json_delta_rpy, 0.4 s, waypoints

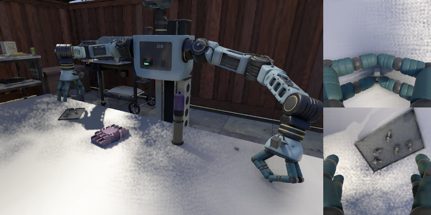R 401 -330 91, 0 0 -100, 99 17 0, 112, tips 19 -66 131, 19 66 131, -19 66 131, -19 -66 131. L 484 594 3, 38 -18 -91, -42 -91 0, 0, tips 19 6 108, 19 -7 108, -19 -11 108, -19 11 108. Base. Camera 1002 543 375, -82 -46 -34, -49 87 1

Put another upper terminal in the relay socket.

{"right": {"position": {"x": 0.1, "y": 0.1, "z": 0.0}, "thumb": {"thumb_x": 0.0, "thumb_y": 0.1, "thumb_z": 0.0}, "index": {"index_x": 0.0, "index_y": -0.1, "index_z": 0.1}, "middle": {"middle_x": 0.0, "middle_y": -0.2, "middle_z": 0.1}, "ring": {"ring_x": 0.0, "ring_y": 0.1, "ring_z": 0.0}}, "left": {"position": {"x": 0.8, "y": -0.1, "z": 4.6}, "rotation": {"roll": -0.1, "pitch": 0.0, "yaw": 0.1}, "thumb": {"thumb_x": 0.0, "thumb_y": -0.3, "thumb_z": 0.5}, "index": {"index_x": 0.0, "index_y": 1.7, "index_z": -0.9}, "middle": {"middle_x": 0.0, "middle_y": 1.3, "middle_z": -0.3}, "ring": {"ring_x": 0.0, "ring_y": -1.2, "ring_z": -0.3}}, "base": {"forward": 0.0, "left": 0.1, "turn_left": 0.0}}
